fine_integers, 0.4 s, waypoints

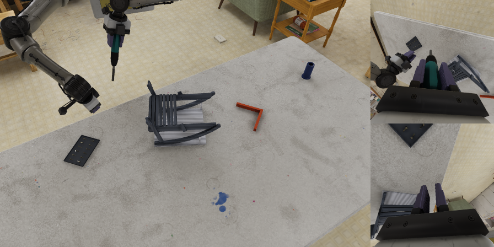R 557 -214 185, -32 10 -94, -82 -52 22, 16. L 390 -71 361, 14 -33 -93, -20 91 -36, 30. Base. Camera 1458 -31 1064, -62 14 -77, 25 97 -2
55683,-21431,18497,26326,-14931,-5066,1637,39020,-7130,36107,-3465,29671,-5380,3001,0,0,0

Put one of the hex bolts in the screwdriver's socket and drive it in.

56289,-15305,15384,22471,-19409,-7920,1637,38991,-7139,36159,-3602,29641,-5514,21,-2,-1,0
